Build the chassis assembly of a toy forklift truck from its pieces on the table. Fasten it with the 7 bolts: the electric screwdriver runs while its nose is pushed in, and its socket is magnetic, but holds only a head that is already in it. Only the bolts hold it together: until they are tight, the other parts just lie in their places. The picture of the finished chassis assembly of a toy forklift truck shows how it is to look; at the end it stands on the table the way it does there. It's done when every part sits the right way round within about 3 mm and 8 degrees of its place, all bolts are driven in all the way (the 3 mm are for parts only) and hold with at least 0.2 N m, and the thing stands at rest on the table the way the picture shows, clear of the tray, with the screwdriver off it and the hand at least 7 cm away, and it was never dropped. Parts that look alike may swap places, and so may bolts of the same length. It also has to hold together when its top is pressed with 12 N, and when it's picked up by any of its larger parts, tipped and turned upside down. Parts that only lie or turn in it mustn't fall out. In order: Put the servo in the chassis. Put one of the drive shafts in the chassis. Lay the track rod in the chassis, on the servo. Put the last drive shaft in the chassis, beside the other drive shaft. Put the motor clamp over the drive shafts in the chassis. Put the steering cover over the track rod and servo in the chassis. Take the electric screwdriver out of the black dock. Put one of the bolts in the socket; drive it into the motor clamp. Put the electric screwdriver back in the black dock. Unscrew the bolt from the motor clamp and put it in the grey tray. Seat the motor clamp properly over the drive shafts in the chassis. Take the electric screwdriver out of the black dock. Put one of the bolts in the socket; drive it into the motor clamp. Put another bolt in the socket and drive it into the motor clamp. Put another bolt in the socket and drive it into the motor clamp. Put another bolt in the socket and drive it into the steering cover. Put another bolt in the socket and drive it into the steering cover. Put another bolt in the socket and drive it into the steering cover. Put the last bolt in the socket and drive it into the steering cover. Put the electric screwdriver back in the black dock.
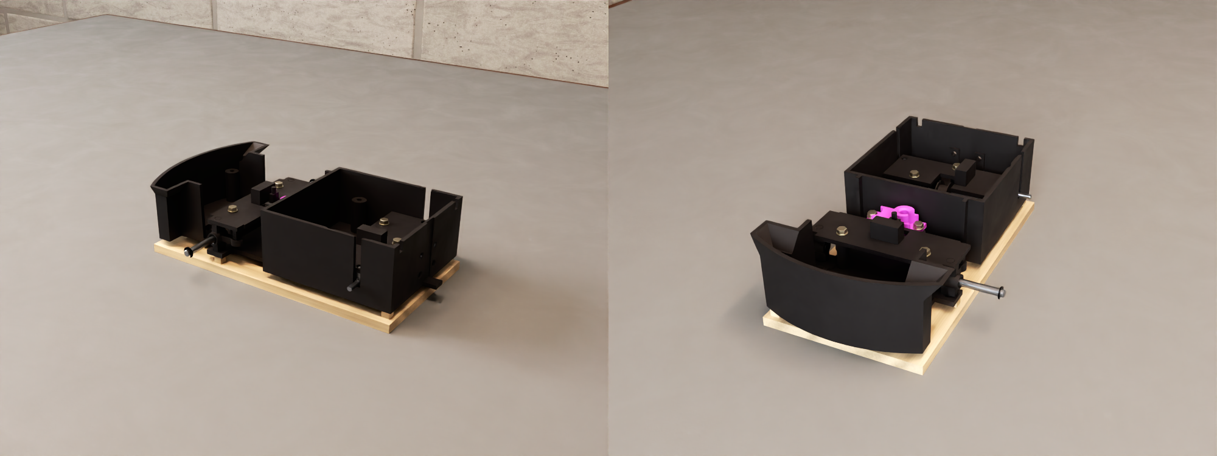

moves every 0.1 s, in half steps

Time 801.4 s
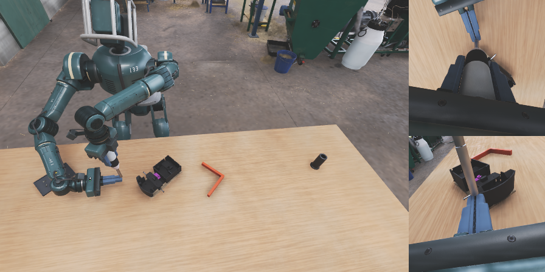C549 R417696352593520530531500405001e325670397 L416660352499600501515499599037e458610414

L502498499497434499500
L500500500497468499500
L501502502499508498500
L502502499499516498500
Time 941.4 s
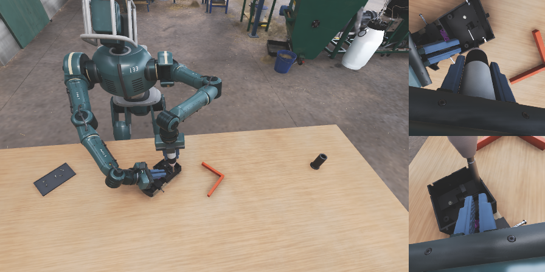C549 R460701364574552543551500414008e374657397 L470676368500600500599500516037e510628431

hold
L500508500
hold
hold
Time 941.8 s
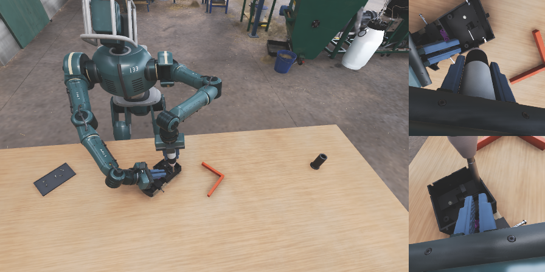C549 R460701364574552543551500414008e374657397 L470676368500600500599500516037e510628431

hold
Le503552494
Re500500500 L500508500
hold
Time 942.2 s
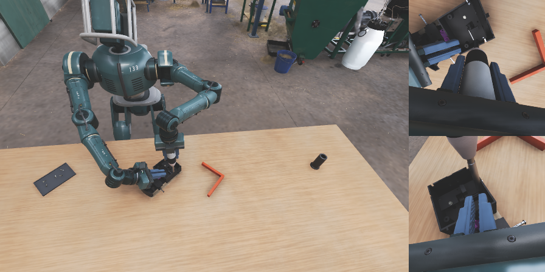C549 R460701364574552543551500414008e375657398 L469676368501600500599499516037e510635430

hold
hold
hold
hold
